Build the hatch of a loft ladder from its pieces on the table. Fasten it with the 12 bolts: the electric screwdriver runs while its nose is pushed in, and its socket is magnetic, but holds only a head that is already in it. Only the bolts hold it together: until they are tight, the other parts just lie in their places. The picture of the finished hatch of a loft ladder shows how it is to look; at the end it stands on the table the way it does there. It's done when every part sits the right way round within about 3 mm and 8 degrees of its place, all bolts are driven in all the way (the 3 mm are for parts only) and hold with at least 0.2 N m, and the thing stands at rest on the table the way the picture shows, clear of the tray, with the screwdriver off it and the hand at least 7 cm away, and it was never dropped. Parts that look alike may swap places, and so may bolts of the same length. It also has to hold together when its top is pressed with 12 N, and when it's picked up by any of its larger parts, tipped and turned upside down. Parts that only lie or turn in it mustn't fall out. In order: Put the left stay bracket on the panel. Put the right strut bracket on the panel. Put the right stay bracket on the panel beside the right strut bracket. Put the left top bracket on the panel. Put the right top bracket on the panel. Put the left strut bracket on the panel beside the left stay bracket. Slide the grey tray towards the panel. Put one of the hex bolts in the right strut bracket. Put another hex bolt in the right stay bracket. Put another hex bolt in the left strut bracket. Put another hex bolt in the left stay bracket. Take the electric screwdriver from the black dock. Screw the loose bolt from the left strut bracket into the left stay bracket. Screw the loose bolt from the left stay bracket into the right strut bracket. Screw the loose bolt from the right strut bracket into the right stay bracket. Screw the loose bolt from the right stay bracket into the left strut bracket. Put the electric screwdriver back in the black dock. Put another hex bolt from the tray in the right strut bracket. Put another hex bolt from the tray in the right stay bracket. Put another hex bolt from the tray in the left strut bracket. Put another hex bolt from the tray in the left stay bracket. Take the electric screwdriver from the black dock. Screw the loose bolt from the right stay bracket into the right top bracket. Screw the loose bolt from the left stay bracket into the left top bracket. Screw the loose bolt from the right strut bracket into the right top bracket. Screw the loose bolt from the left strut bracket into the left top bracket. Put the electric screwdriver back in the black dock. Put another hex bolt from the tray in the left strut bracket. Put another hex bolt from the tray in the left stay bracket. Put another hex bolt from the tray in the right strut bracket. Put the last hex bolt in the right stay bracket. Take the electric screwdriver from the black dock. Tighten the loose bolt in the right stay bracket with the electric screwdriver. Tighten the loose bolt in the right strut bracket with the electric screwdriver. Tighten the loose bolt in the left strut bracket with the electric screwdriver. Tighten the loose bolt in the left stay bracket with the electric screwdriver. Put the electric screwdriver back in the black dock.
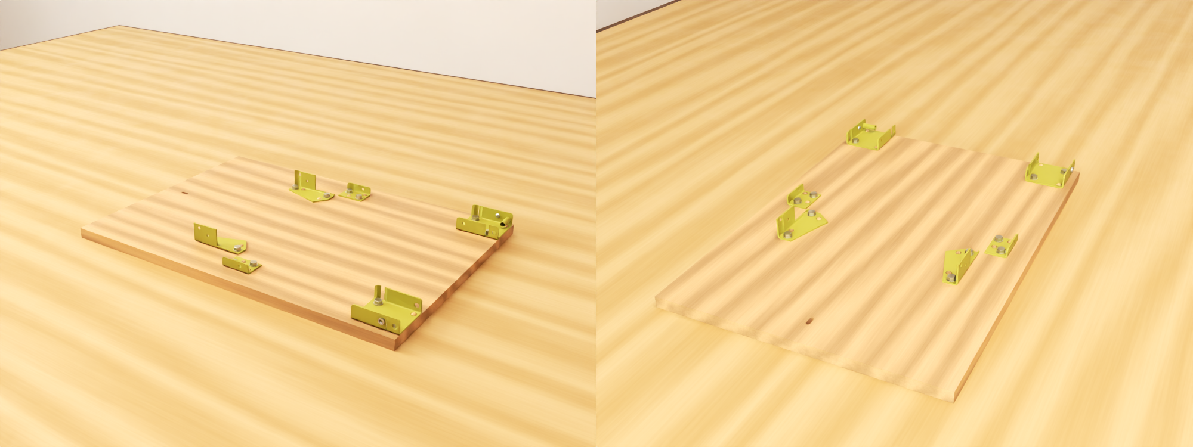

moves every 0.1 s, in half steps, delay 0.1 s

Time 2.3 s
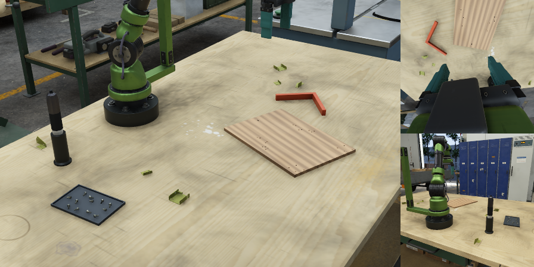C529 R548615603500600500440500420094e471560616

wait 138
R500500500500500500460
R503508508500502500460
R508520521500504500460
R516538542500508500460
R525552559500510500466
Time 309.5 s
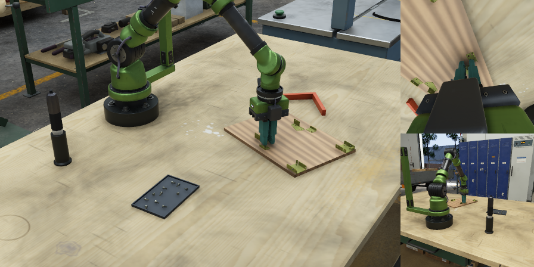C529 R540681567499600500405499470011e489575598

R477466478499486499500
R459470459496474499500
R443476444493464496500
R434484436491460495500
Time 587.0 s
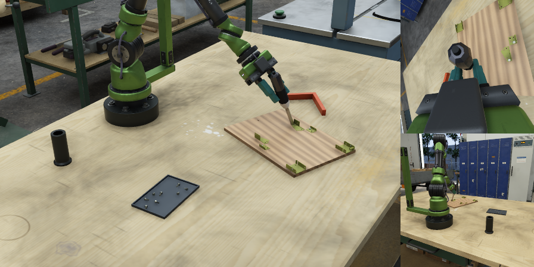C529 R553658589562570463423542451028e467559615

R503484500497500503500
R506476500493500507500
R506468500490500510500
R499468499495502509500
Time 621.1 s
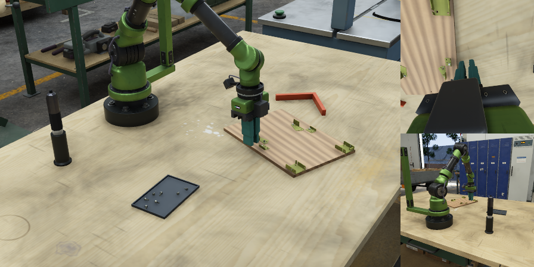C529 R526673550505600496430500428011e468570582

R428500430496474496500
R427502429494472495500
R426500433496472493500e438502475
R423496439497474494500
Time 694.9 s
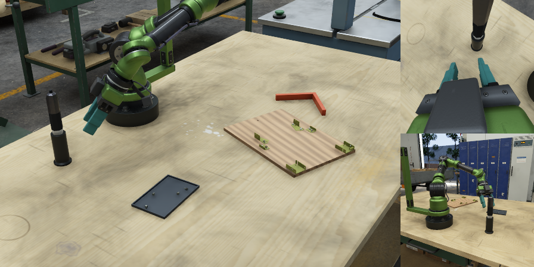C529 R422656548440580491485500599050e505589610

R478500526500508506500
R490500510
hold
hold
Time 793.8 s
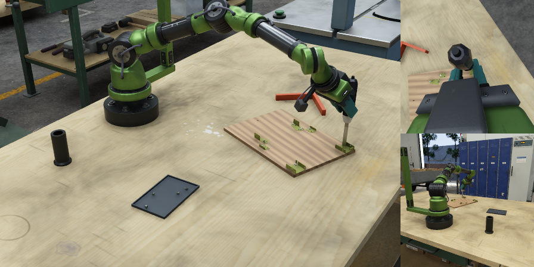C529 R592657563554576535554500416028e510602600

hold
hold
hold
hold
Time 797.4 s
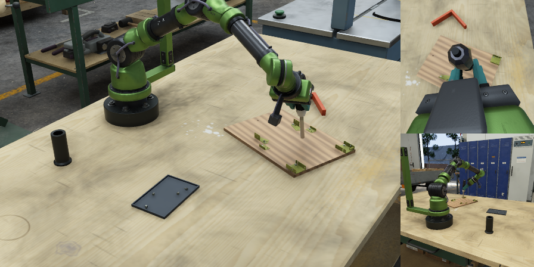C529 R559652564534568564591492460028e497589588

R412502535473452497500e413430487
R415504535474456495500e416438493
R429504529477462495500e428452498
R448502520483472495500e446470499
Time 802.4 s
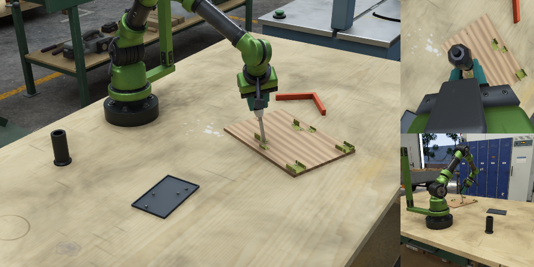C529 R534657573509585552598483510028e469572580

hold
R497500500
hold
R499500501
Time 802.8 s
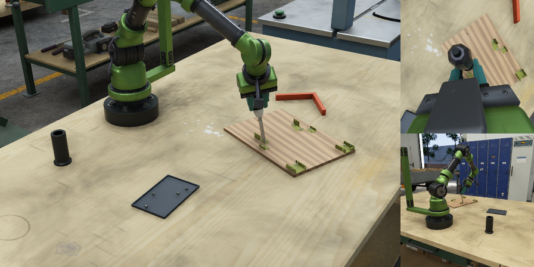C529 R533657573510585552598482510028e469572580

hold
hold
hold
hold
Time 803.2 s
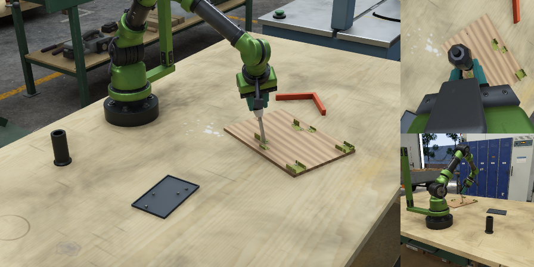C529 R533657573510585551598482510028e468572580

hold
hold
hold
hold
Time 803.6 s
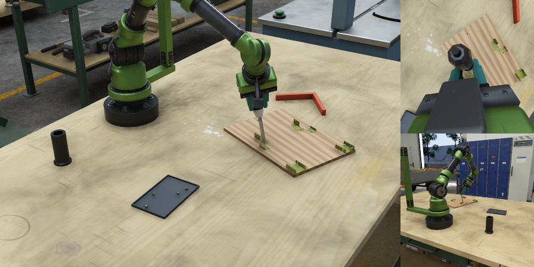C529 R533657573510585551598482510028e468572580

R489504500500498492500e479496494
R477508501499496480500e453488489
R473510505495496473500e443482496
R473512511489498473500e444478507
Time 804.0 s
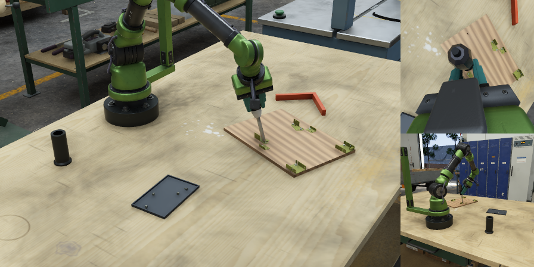C529 R531657574517584551596474511028e463571579

R476514513487498476500e445482506
R479514511488498481500e445494495
R483512509492500485500e451502487
R487508505495500490500
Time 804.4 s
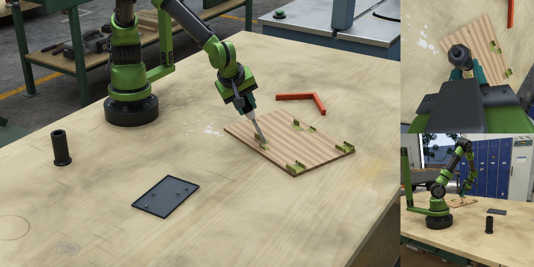C529 R526660576534584543588456516028e450567579

Re486504492
R500500500
R507496498505500510500
R510492495508500515500
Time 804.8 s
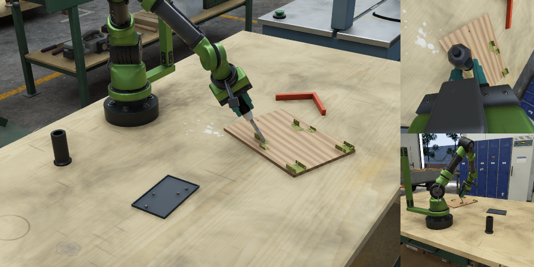C529 R525661576538583541586452517028e445567578

R510492495509500514500e518512484
R506492497506502511500
R501492499e500508489
R497494500503500503500
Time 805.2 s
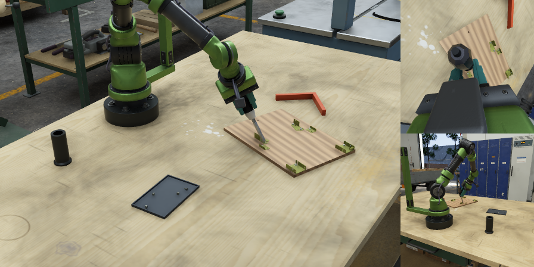C529 R527659575531584544590459515028e449569576

R497494500
R497494503
R496492502
R494490503
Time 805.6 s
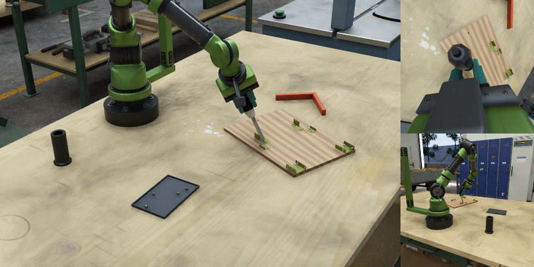C529 R527658575530584545590460515028e448570575

R496488502
R496488502
R496488502
R496490502
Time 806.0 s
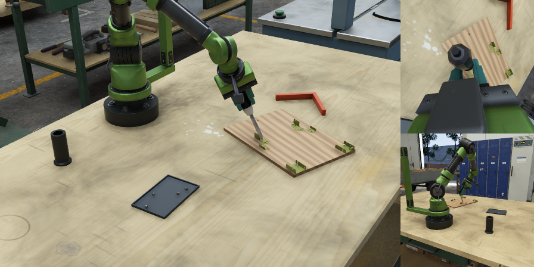C529 R526656576529584545591460515028e447568576

R499492501
hold
R500498500
hold
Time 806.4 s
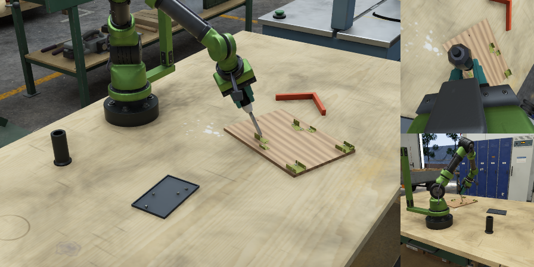C529 R525655576530584545591460515028e446568577

hold
hold
hold
hold
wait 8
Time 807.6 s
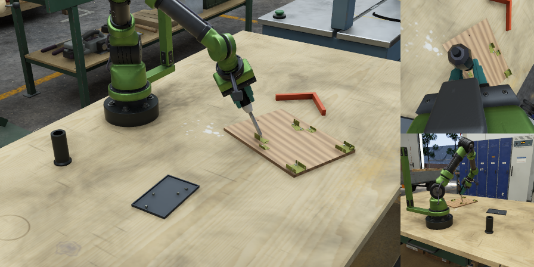C529 R525655576530584545591460515028e446568577

hold
hold
hold
hold
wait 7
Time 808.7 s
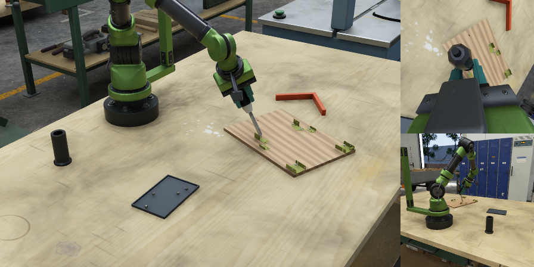C529 R525655576530584545591460515028e446568577

hold
hold
hold
hold
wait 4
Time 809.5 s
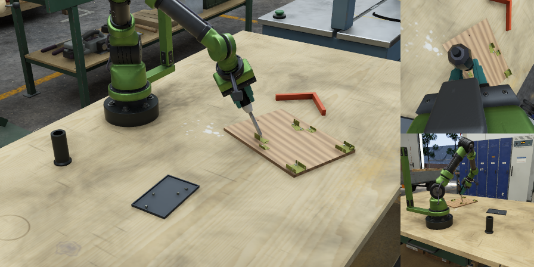C529 R525655576530584545591460515028e446568577

hold
hold
hold
hold
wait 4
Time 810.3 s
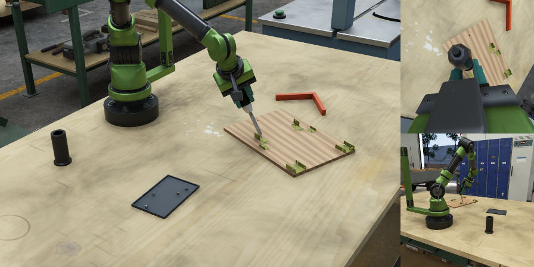C529 R525655576530584545591460515028e446568577

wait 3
R506498497503506503500
R510496493507514504500
R519494485514526505500
R526492478520538508500
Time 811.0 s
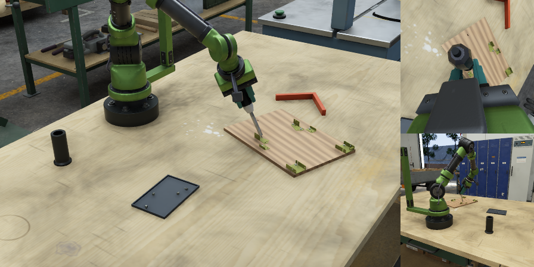C529 R526655575530583546592462509028e447568577

R530490471522546509500
R530492468522550509500
R529492467522550509500
R527492465522550509500
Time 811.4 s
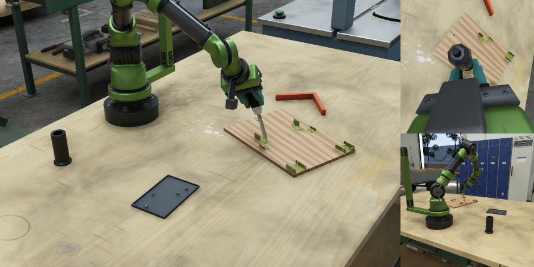C529 R532653570540578547591469473028e449570574

R527494465520550508500
R527496465519550506500
R523498464517552505500
R521496463517554505500
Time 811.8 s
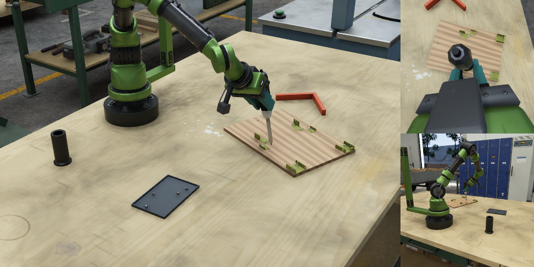C529 R539652562553574541575482437028e450571574

R522496465514552505500
R520498464513552504500
R517498464513554504500
R516498466513554504500
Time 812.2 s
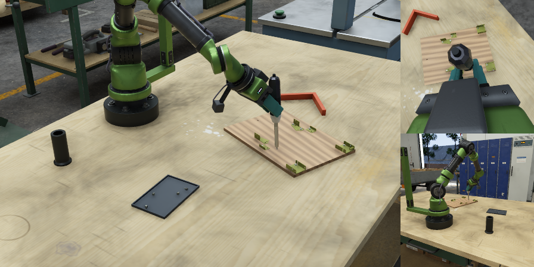C529 R543652554564573526544493411028e452569576

R514496467510552504500
R513498468507554504500
R513498468506554503500
R513498468506554503500
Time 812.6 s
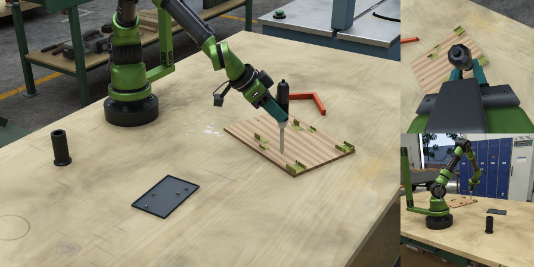C529 R547652547567574504504502400028e455566581

R513500471506554503500
R515500473503554503500
R513500474500552503500
R512500476500550503500
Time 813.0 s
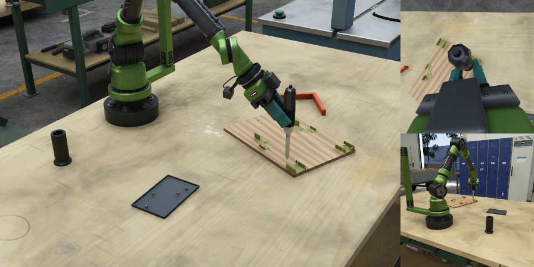C529 R550652540562576480464505407028e463564590

R511502480500548503500e563506559
R511504483499544501500
R512502481496542502500
R511500483497540503500
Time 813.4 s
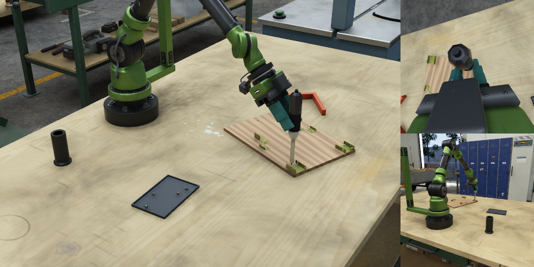C529 R552653535549577459433503426028e476565602

R511498485496536502500
R505498491496524502500
R503496497497510500500
R500498497
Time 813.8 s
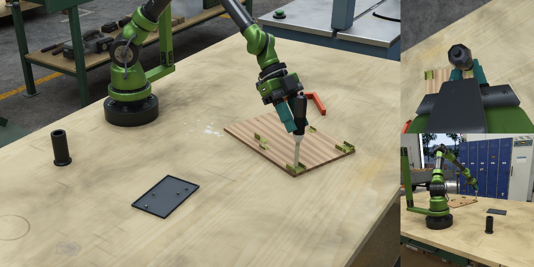C529 R554653532536576446417500444028e490571615

hold
hold
hold
hold
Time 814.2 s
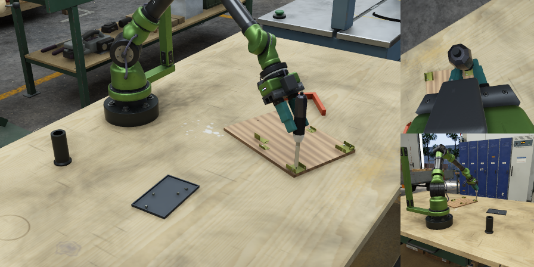C529 R554653532536576446416500445028e490572616

hold
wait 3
R500498500500502500500
hold
hold
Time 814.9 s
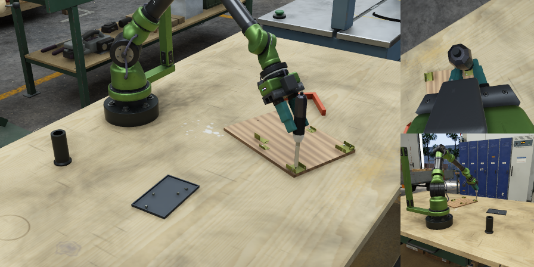C529 R554653532535576446416500446028e490572616

hold
hold
hold
hold
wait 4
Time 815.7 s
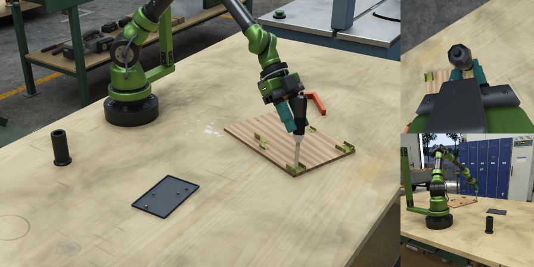C529 R554653532535576446416500446028e491572616

hold
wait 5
R500502500
R497504500
R497504500
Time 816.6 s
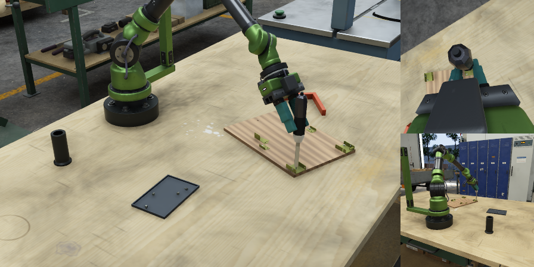C529 R554653532535576446416500446028e491572616

R499504499
R499504499
R500504500
R500504500
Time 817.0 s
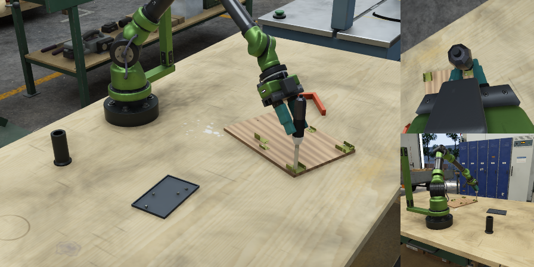C529 R554655532535576446416500446028e491572616

hold
R499502501
R499502501
R500502500
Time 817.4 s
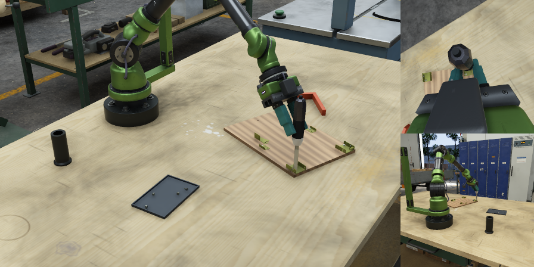C529 R554655532535576446416500446028e491572615

hold
R500500500
hold
hold
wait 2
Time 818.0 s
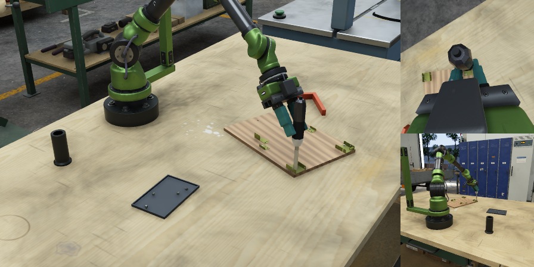C529 R554656532535576446416500446028e491573615

hold
hold
hold
hold
